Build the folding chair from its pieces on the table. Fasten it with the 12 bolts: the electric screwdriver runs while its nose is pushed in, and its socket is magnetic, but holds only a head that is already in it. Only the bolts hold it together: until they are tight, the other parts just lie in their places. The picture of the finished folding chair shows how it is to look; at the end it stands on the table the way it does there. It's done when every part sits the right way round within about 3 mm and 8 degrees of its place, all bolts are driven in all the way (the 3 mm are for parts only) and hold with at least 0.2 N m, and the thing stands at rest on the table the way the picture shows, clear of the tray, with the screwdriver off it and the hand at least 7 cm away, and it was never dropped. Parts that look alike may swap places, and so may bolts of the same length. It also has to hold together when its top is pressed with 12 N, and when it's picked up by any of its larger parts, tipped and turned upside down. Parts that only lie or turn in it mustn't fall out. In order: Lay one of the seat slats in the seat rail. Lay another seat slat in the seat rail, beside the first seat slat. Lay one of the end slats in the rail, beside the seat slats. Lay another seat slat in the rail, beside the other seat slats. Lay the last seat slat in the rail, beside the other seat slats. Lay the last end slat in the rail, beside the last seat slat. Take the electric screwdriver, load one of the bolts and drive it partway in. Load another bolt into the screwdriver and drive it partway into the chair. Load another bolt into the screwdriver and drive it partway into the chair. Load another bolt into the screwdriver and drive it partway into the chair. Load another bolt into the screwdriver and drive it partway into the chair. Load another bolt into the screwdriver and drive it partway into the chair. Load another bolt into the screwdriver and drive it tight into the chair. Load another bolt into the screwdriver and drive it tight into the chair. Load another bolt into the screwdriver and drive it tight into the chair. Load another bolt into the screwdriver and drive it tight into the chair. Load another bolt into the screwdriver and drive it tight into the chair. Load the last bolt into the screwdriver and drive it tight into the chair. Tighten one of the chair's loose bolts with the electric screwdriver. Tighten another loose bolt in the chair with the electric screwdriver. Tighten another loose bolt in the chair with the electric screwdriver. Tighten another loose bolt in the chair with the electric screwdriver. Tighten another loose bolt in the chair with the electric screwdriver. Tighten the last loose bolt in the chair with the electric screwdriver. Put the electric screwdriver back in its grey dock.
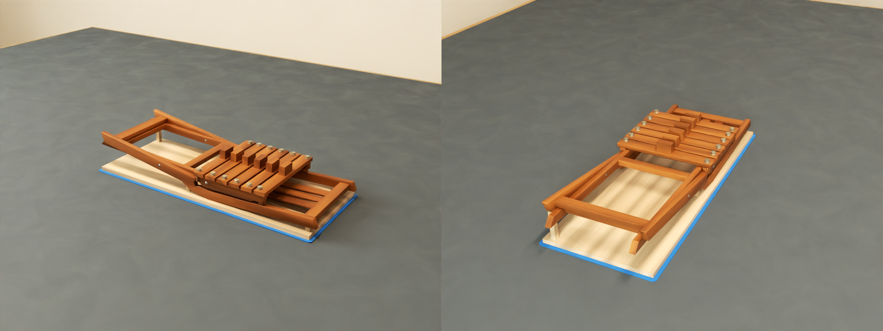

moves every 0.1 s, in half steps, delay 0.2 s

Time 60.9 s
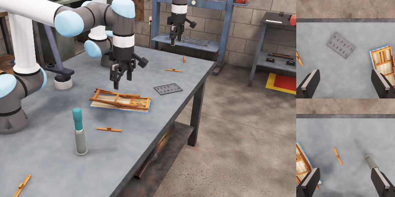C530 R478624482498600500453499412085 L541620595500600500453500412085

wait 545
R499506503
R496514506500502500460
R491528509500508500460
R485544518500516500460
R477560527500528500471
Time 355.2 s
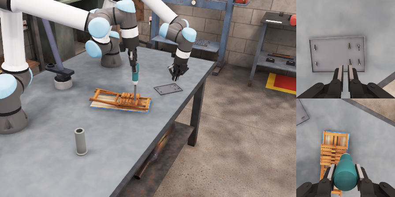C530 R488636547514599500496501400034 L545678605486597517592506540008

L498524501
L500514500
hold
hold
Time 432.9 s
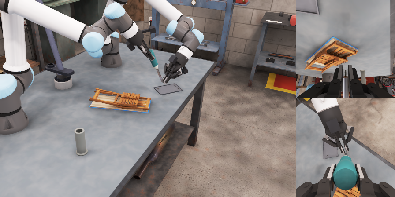C530 R506623558556578529525517405034 L528663572443574463555500416008

R477462501496504508500 L519474538534476499500
R470466512494508515500 L507488546546464497500
R465476520494512519500 L494504551551456494500
R458494527491512522500 L488518553554454490500
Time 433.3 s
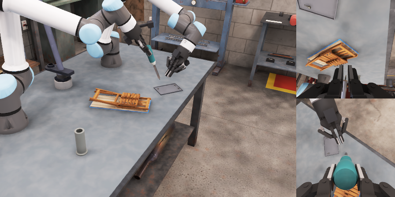C530 R502617558554580526522516404034 L532657579449580470566514426008

R456506532491512522500 L484524552553452489500
R457514535491514522500 L479528551550448485500
R461526536489514523500 L477532552547446482500
R466534537488512521500 L475538551546446478500
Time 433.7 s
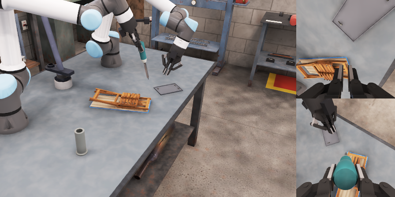C530 R493616564541590515510512401034 L529661591462592487588531463008

R473542532489512518500 L473542547542446475500
R479548526491512518500 L475548544539446472500
R487550519494508513500 L477556537533450472500
R492546513496506508500 L482560527527456474500
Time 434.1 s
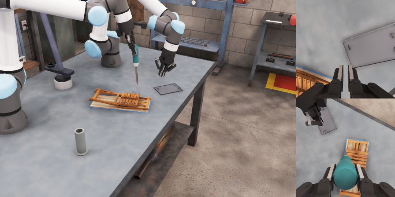C530 R486624571528596504499504400034 L524669602479598506597521511008

R496540506 L487560517519470481500
R498532501 L492556507509486491500
R500520500 L497542503
R500510500 L500526500501500497500
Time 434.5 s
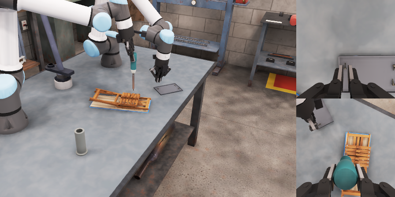C530 R485634574523597500495501400034 L520682607490598518592502539008

L500510500
hold
L500500500
hold
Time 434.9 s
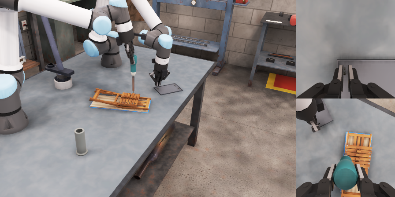C530 R485637574524597500496501400034 L520687607492598519592500540008

hold
hold
hold
hold
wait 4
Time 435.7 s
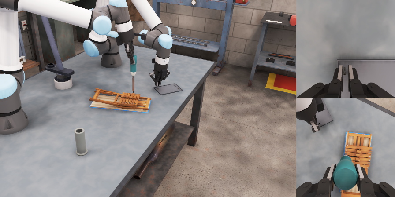C530 R485636574524597500496501400034 L520687607492598519592500540008

hold
hold
hold
hold
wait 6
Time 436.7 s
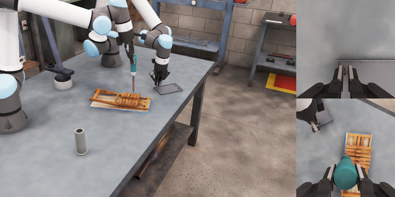C530 R485636574524597500496501400034 L520687607492598519592500540008

hold
hold
hold
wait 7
L500506500
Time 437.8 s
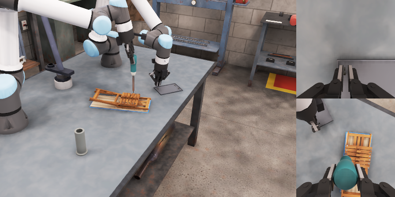C530 R485636574524597500496501400034 L520687607492598519592500540008

L499512498
L497514499
L498510501
L500508500
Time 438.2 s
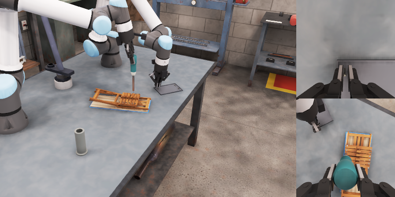C530 R485636574524597500496501400034 L520689607492598519592500540008

L500506500
L501506502
hold
L501504502
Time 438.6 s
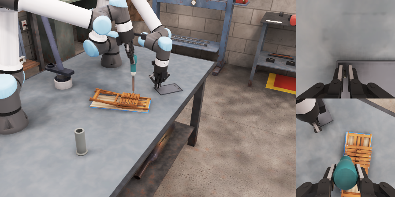C530 R484636574524597500496501400034 L520690607492598519592500540008

L503504501
L502504499
hold
L500504500500500500495
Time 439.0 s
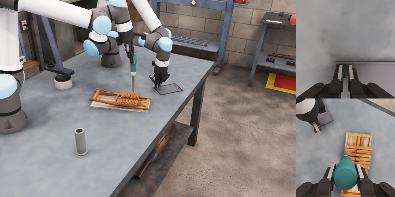C530 R484636574524597500496501400034 L521691607492598519592500540008

hold
hold
hold
hold
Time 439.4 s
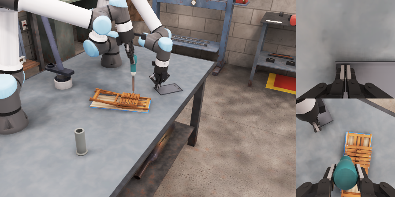C530 R485636574524597500496501400034 L521691607492598519592500540002

hold
hold
hold
hold
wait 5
